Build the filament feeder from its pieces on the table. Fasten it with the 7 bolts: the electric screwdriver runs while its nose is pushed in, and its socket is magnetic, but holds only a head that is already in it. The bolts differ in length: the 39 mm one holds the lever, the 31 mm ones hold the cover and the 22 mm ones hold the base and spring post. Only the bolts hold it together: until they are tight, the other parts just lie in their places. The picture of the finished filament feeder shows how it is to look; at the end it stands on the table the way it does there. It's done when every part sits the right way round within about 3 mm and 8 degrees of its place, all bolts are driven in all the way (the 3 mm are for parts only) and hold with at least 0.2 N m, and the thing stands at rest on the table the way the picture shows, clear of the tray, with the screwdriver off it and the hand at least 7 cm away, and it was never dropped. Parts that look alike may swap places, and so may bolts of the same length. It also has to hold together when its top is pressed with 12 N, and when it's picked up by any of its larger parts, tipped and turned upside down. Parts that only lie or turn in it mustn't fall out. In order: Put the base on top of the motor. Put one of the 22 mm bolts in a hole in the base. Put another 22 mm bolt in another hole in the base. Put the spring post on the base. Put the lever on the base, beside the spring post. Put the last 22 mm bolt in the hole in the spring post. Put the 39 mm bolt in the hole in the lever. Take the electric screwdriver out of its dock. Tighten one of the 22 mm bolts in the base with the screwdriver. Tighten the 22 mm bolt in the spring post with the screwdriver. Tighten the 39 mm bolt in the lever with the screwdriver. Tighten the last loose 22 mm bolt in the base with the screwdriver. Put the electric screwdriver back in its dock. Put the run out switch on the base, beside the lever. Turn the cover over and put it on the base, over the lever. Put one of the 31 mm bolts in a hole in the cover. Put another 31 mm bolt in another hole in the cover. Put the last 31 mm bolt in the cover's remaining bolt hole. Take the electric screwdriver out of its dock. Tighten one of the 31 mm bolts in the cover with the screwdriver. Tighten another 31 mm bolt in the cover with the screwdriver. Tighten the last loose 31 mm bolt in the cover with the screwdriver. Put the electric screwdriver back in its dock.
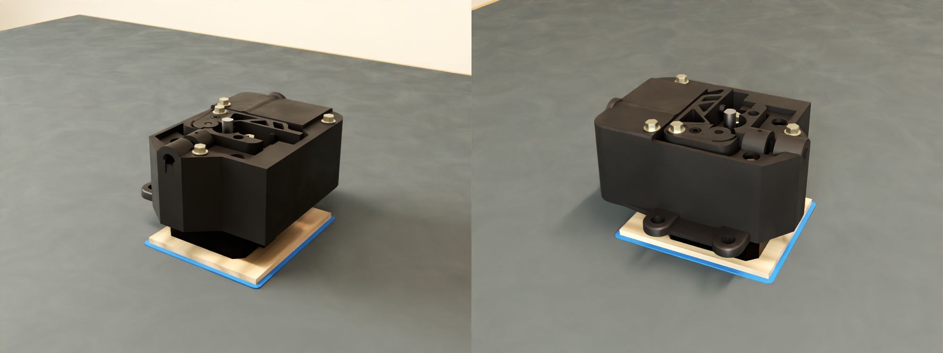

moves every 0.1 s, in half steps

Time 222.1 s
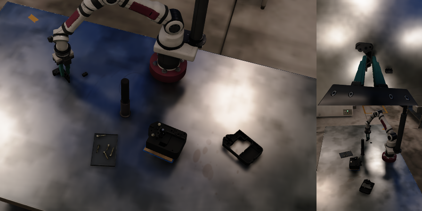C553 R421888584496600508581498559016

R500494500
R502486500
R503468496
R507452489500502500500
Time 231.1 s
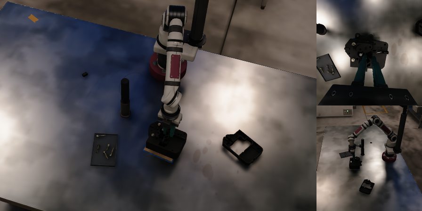C553 R532865494505600508591499458016

R500512500
R500512500
R500510500
R500508500
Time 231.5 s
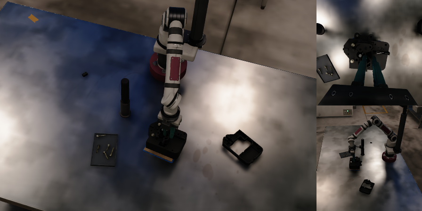C553 R532868494505600508591499458016

R500506500
R500506500
R500506500
R500506500
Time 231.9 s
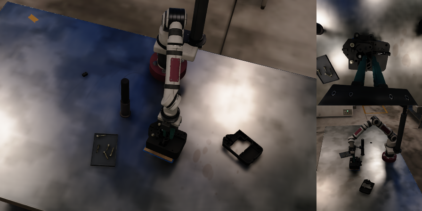C553 R532869494505600508591499458016

R500504500
hold
hold
R500506500
hold
R500500500
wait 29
R500500500500500500515
R500500500500500500505
hold
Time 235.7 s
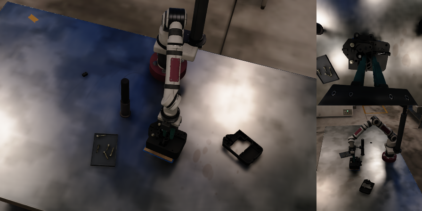C553 R532869494505600508591499458024

hold
hold
hold
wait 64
R500498500
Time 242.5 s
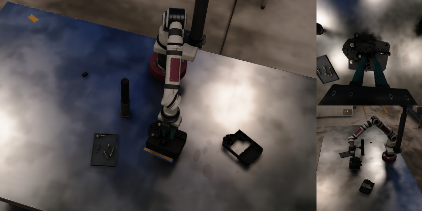C553 R532869494505600508591499458021

R500494500
R500490500
R498486498
R496482499
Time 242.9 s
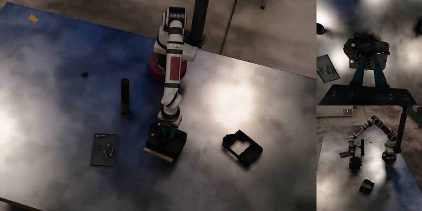C553 R532867494505600508591499458021

R494478499
R486480500498500500500
R478484501498498500500
R466492502496498499500
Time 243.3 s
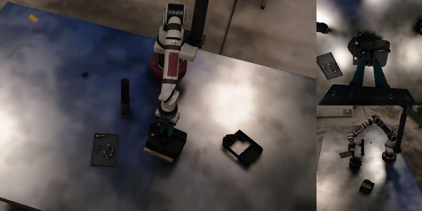C553 R529863494505600506591498459021

R456498501494498499495
R440506503492496501500
R426512505490494501500
R414520505488494503500
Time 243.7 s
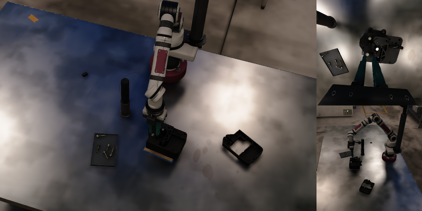C553 R516864494506600501592495462016

R404526504489494505500
R402532506489494505500
R400538506487494506500
R402544504487494508500
